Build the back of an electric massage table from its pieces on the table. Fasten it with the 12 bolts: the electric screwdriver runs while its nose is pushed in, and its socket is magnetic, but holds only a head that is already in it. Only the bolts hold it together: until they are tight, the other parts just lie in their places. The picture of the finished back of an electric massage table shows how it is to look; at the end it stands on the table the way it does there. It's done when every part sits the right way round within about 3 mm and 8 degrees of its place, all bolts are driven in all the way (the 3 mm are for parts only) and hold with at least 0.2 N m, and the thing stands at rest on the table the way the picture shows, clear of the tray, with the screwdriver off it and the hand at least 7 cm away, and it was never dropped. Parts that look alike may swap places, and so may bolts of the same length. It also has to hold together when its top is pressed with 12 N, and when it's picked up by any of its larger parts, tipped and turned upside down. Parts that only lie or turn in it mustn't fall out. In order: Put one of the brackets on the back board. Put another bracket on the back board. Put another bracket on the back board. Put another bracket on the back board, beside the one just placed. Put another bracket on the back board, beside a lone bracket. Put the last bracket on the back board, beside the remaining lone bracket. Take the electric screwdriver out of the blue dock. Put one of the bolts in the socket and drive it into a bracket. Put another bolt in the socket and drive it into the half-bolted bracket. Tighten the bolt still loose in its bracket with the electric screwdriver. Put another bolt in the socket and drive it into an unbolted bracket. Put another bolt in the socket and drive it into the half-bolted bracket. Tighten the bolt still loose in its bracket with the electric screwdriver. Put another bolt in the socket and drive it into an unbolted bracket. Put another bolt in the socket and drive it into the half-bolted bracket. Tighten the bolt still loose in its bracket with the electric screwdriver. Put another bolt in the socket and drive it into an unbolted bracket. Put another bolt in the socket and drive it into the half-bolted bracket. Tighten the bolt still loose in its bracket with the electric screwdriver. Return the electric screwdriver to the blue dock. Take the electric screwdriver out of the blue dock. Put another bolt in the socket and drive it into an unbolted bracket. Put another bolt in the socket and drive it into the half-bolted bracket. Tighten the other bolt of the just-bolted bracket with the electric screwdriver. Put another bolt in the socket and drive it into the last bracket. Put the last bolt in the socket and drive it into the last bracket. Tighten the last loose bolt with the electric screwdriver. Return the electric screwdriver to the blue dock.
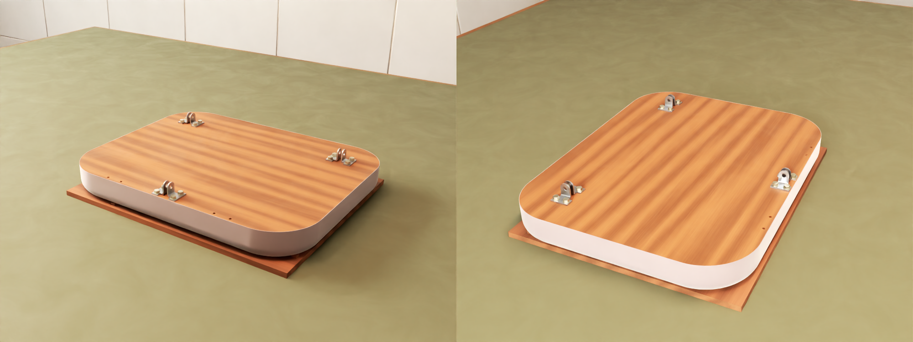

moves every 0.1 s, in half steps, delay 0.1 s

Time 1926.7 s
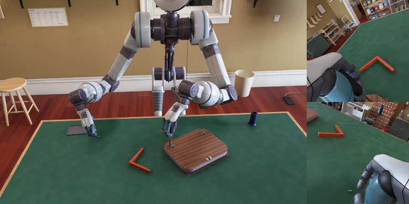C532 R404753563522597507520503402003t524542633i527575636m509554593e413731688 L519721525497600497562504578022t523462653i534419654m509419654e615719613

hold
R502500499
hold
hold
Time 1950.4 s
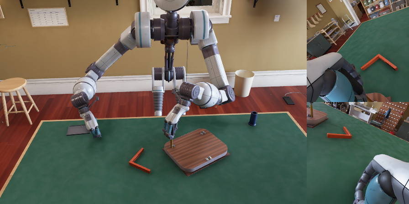C532 R410756562522597509529502404000t525549633i528564636m509555584e386709694 L521723523497600496562504578022t527461653i534418654m508420653e612721614

Rt500504498 L500510500
hold
L500510500
Rt501504498
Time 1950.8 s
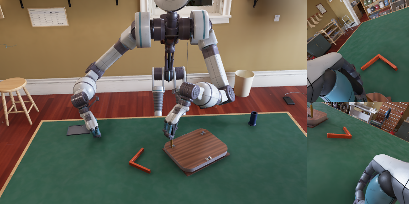C532 R410756562522597509529502404000t524549633i528564636m509555584e386709694 L521724523497600497562504578022t527461653i534418654m508420653e612721614

hold
hold
L500506500
L500502500
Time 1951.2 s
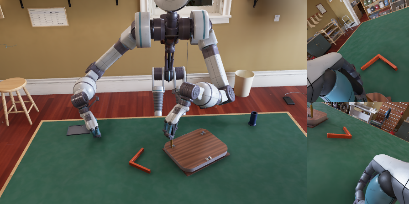C532 R410756562522597509529502404000t524549633i528564636m509555584e386709694 L521724523497600497562504578022t527461653i534418654m508420653e612721614

R499500498i501497498 L500496500
L500488500
L500480500
Rt500504498m500500499 L500470500
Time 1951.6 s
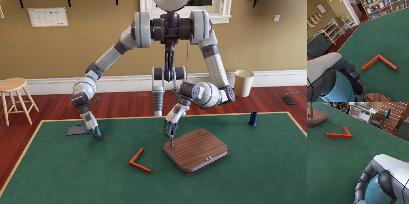C532 R410756562522597509529502404000t524549633i528564636m509555584e386709694 L521723523497600497562504578022t527461653i534418654m508420654e612721614

Ri500496498m500500498 L500462500
Rt500505498m500501497 L499470502
Rm500501497 L498480501
Rt501504498 L500488500
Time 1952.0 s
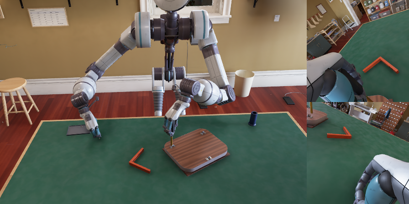C532 R410756562522597509529502404000t524549633i528564636m509555582e386709694 L521717523497600497562504578022t526461653i534418654m508420654e612719611

Ri501497498 L500494500
hold
hold
Ri501496498
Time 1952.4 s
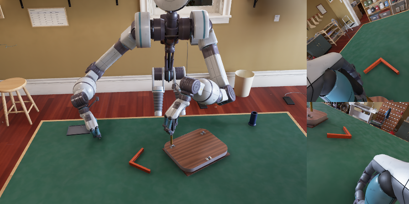C532 R410756562522597509529502404000t524550633i528564636m509556580e386709694 L521715523497600497562504578022t526461653i534418654m508420654e612718611

Le491506505
hold
Ri500497498
hold
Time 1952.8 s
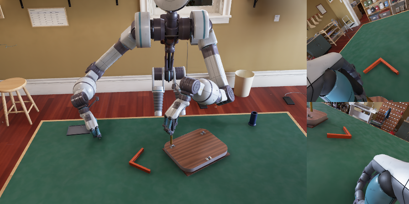C532 R410756562522597509529502404000t524550633i529564636m509556580e386709694 L521715523497600497562504578022t526461653i534418654m508420654e610719611

hold
hold
hold
Rt501504498
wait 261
R500496500499494502500t500502498i500499498m500499502
R501492498499486504500t500497499i499505499m500499507
R500484492498472509500t500492501i499509500m500500507
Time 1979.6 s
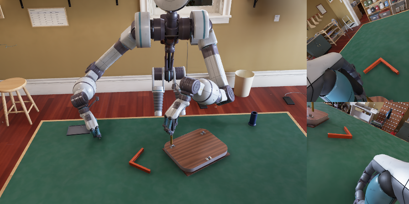C532 R410756562521597509531502405000t524550633i528565635m509555581e386708694 L521715523497600497562504578022t526461653i534418654m508420654e611719611

R499480488497460511500t500492501i499509501m500500506
R499476482495448512500
R498478478492440510500m500499506
R497484474490434509500
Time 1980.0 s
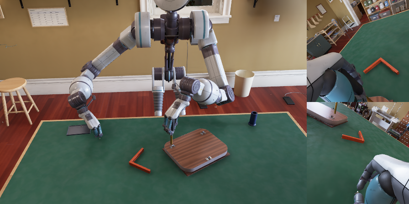C532 R409752559510599511558503419002t524542633i527574636m509555589e381703686 L521715523497600497562504578022t526461653i534418654m508420654e610719611

R495494474489434505500
R496502478488442501500
R496508485489450499500
R498510492491462498500
